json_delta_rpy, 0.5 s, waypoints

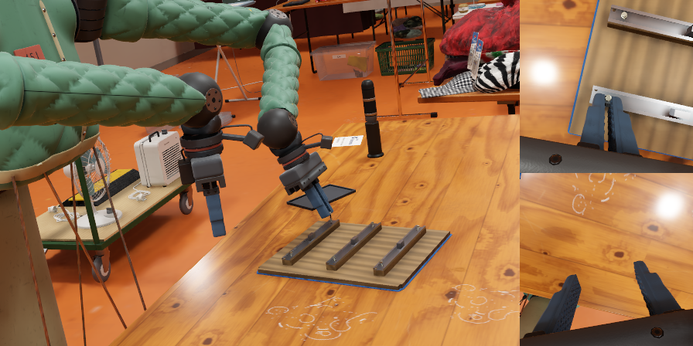R 600 -212 202, 0 0 -100, 50 -87 0, 60. L 629 222 51, 41 -1 -91, -17 -98 -7, 6. Camera 1190 -1274 635, -41 87 -29, 91 38 -15

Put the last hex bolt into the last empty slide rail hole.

{"right": {"position": {"x": -0.2, "y": 0.8, "z": 0.3}, "rotation": {"roll": -0.1, "pitch": 0.0, "yaw": 0.4}}, "left": {"position": {"x": -0.2, "y": -0.7, "z": -4.3}, "grip": 0.00}}
